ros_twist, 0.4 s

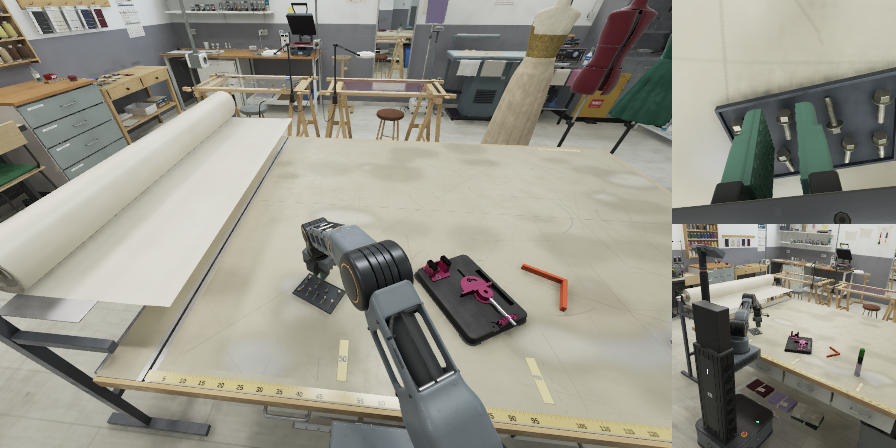R 590 273 812, 6 -3 -100, -49 -87 0, 19. Base. Camera 25 174 1502, 76 7 -64, 9 -100 0

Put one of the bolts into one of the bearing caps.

twist: {linear: {x: 0.000, y: 0.002, z: -0.010}, angular: {x: -0.01, y: -0.01, z: 0.00}}
gripper: {position: 0.019}
cmd_vel: {linear: {x: 0.000, y: 0.000}, angular: {z: 0.000}}
